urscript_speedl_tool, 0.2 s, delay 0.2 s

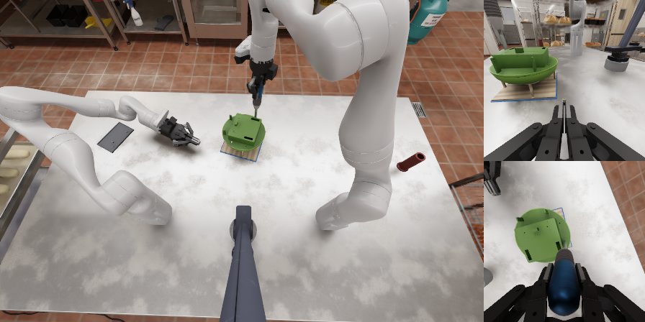R 60 544 561, -1 100 -1, 54 1 84, 34. L -206 740 465, 90 26 -36, -37 0 -93, 2. Camera 805, 0 90 44, 100 0 0

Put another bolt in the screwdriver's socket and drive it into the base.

speedl(in_tool([-0.003, -0.002, -0.116, 0.00, 0.00, 0.00]), a=5) # right
rq_move(255) # right
speedl(in_tool([0.000, 0.000, 0.000, 0.00, 0.00, 0.00]), a=5) # left
rq_move(255) # left
